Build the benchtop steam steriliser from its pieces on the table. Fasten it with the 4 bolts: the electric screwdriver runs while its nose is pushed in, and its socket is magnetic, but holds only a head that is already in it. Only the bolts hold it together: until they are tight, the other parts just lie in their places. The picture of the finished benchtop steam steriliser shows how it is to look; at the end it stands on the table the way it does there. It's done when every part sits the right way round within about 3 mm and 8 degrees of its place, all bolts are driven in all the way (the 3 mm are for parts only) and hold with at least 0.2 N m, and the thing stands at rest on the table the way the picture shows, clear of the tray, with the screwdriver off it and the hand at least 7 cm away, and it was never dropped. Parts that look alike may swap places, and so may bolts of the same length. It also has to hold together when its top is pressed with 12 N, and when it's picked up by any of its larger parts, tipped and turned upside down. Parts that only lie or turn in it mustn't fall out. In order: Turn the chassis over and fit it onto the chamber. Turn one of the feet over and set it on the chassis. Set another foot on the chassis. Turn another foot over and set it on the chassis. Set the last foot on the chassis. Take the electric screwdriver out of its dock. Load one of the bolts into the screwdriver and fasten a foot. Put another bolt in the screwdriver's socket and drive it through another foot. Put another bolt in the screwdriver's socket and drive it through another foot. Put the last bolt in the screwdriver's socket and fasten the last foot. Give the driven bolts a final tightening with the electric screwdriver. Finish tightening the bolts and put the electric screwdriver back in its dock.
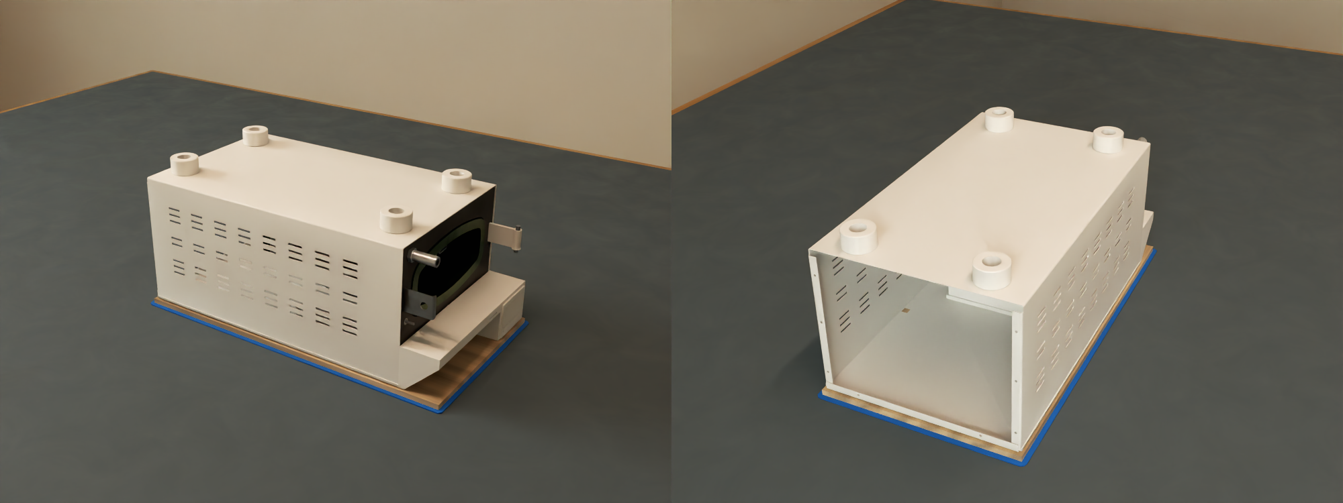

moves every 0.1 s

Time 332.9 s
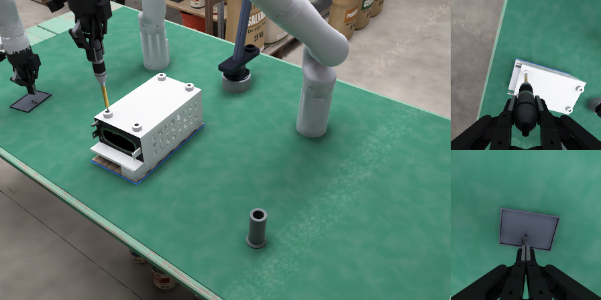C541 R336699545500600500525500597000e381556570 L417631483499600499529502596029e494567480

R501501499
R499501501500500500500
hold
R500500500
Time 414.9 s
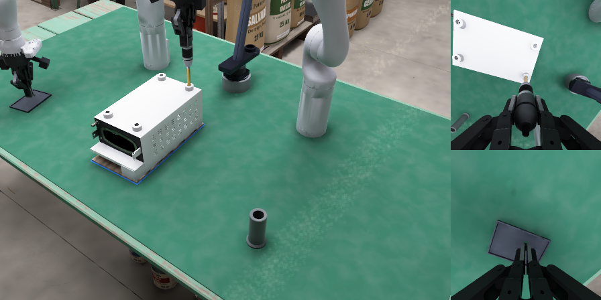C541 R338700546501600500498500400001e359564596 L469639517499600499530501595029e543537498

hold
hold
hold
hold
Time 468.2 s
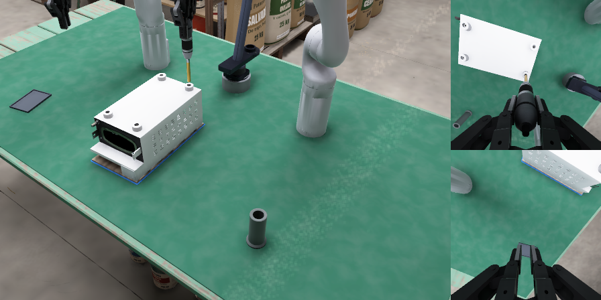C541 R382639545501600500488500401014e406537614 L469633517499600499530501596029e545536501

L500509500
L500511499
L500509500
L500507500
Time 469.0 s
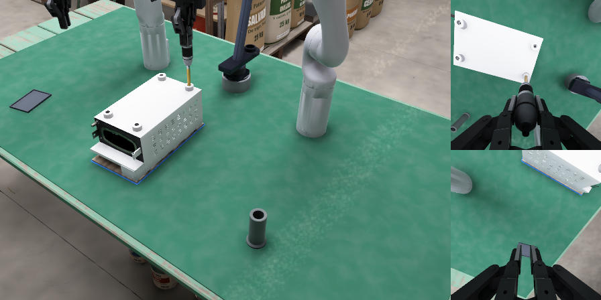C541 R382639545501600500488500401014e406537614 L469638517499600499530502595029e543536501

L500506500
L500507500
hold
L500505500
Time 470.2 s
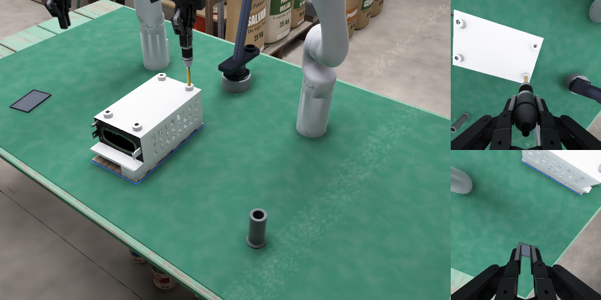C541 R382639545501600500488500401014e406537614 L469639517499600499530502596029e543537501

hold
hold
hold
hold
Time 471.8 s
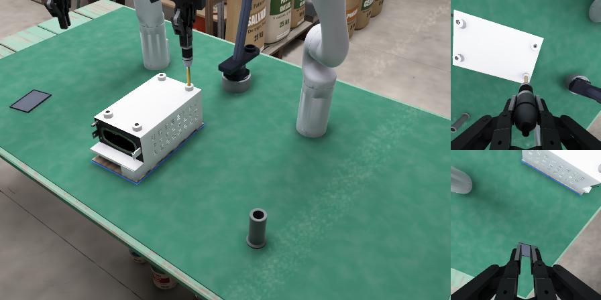C541 R382639545501600500488500401014e406537614 L469639517499600499530502596029e543537501

hold
hold
hold
hold
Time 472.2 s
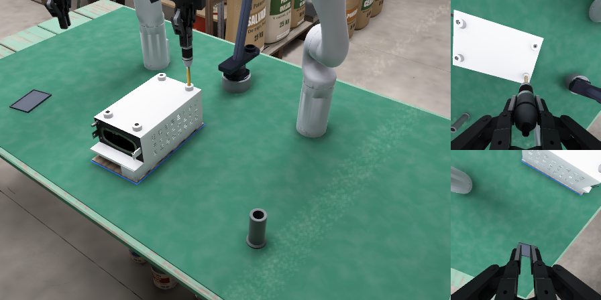C541 R382639545501600500488500401014e406537614 L469639517499600499530502596029e543537501

hold
hold
hold
hold
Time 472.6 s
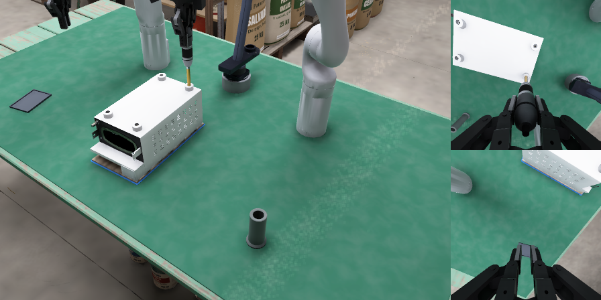C541 R382639545501600500488500401014e406537614 L469639517499600499530502596029e543537501

hold
hold
hold
hold
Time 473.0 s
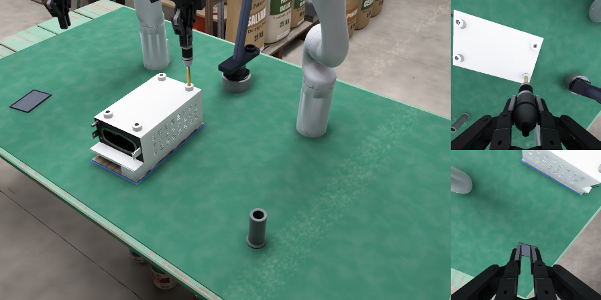C541 R382639545501600500488500401014e406537614 L469639517499600499530502596029e543537501

hold
hold
hold
hold
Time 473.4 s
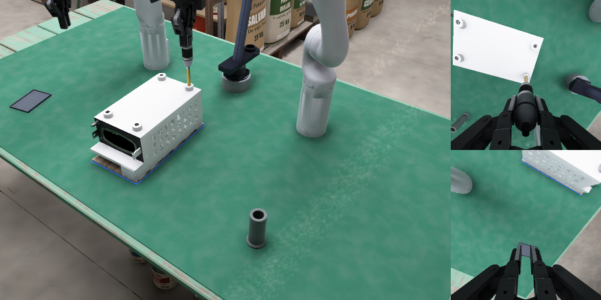C541 R382639545501600500488500401014e406537614 L469639517499600499530502596029e543537501

hold
hold
hold
hold
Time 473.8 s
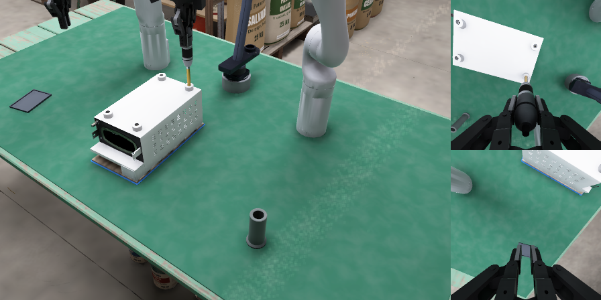C541 R382639545501600500488500401014e406537614 L469639517499600499530502596029e543537501

hold
hold
hold
hold
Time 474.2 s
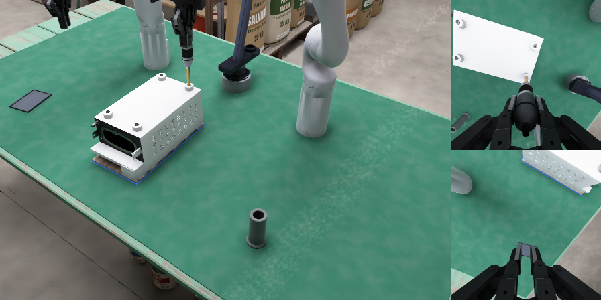C541 R382639545501600500488500401014e406537614 L469639517499600499530502596029e543537501

hold
hold
hold
hold
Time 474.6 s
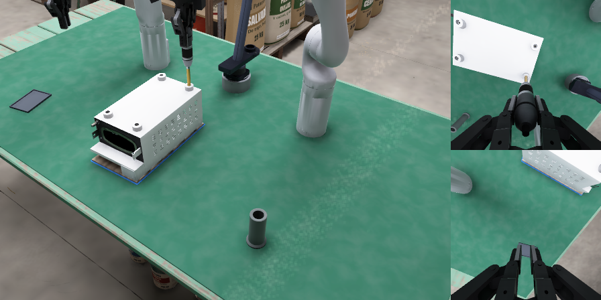C541 R382639545501600500488500401014e406537614 L469639517499600499530502596029e543537501

hold
hold
hold
hold
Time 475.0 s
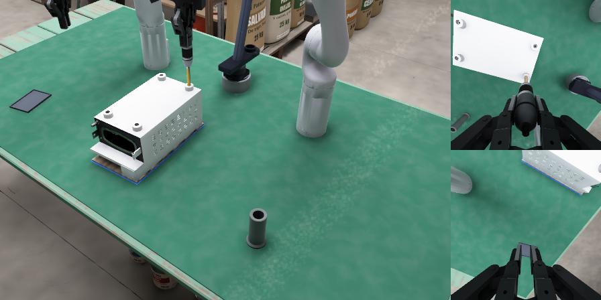C541 R382639545501600500488500401014e406537614 L469639517499600499530502596029e543537501

L501504499
L501501499
L500496499
L499489499
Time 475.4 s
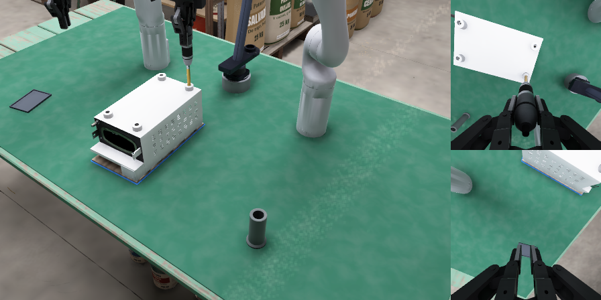C541 R382639545501600500488500401014e406537614 L469638517499600499530501595029e543536501

L497481498
L491469495
L484467490
L476468485
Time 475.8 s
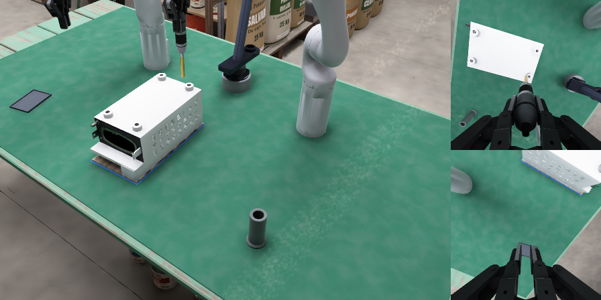C541 R382639545500600500488500401014e406537614 L464626514498600499530501595029e543537500

L470472480
L465480476
L461487474
L459492473
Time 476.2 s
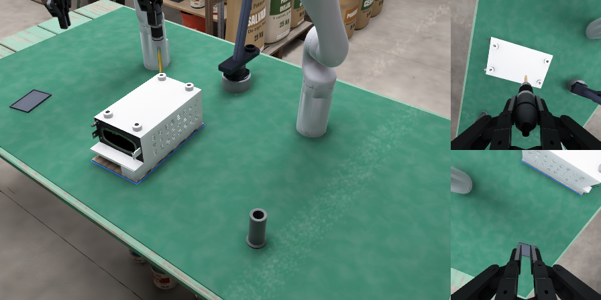C541 R382639545500600500488500401014e406537614 L452618505499600499530501595029e529541495

L458495472
L457501472
L458507474
L460513474
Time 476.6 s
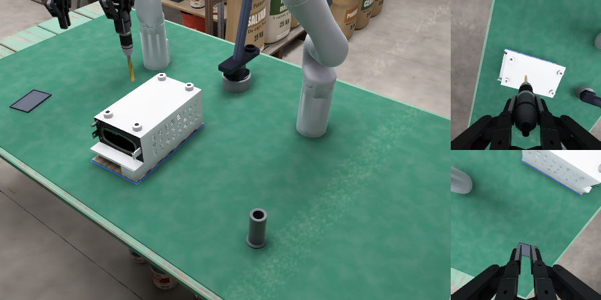C541 R382639545500600500488500401014e406537614 L432619492499600499530501595029e511551489

L463518475
L467523477
L473525482
L482523488
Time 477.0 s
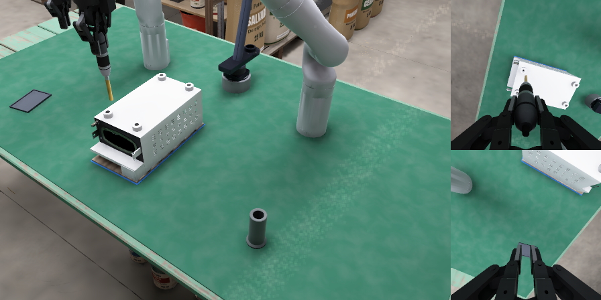C541 R382639545500600500488500401014e406537614 L419629484500600499530501595029e497562486

L489518493
L495512497
L498510500
L499509501
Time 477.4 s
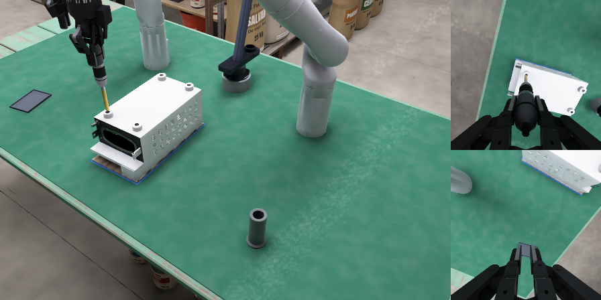C541 R382639545501600500488500401014e406537614 L417635483499600499530501595029e495564485

L499509500
L500509500
L500507501
L500508501
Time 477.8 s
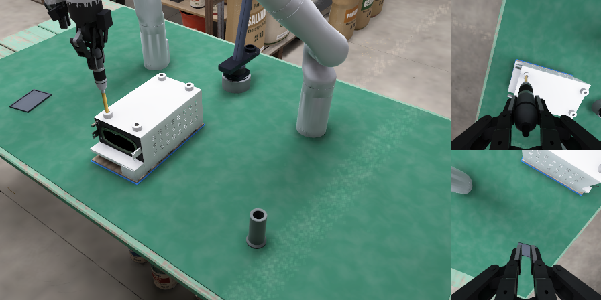C541 R382639545501600500488500401014e406537614 L417636483498600499530502595029e495564484

L500508500
L501509500
L501510500
L500511500
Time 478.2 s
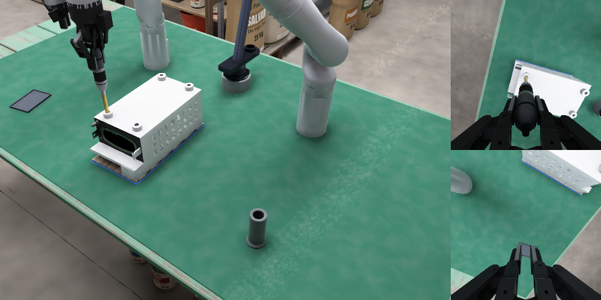C541 R382639545501600500488500401014e406537614 L417638483498600499530501595029e496564484

L500512500
L501509499
L501509499
Le499503495
